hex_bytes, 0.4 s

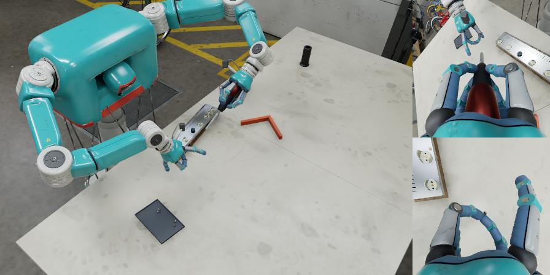R -71 1013 916, 47 85 24, 18 18 -97, 0, tips 0 -5 109, 75 0 122, 0 6 110, -76 0 122. L 72 867 1062, -59 62 -51, -73 -14 67, 22, tips 0 19 121, 18 0 122, 0 -17 121, -18 0 121. Base. Camera 1091, 0 70 71, 100 0 0

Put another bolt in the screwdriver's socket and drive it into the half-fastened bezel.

8A76808C283690D442FFF8008008008008008008008008008008008007DA80183A800800800F07800800800800800800800800800800800800800800800
